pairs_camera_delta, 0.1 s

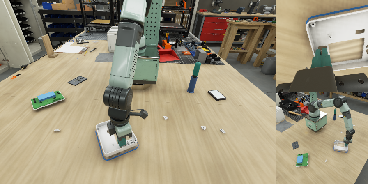R -65 199 571, -2 82 57, -44 -52 73, 4. Camera 534, 2 -82 -57

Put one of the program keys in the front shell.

position x=+0 y=+2 z=+1 rotation rx=-0.1 ry=+0.1 rz=+0.0 grip=-1
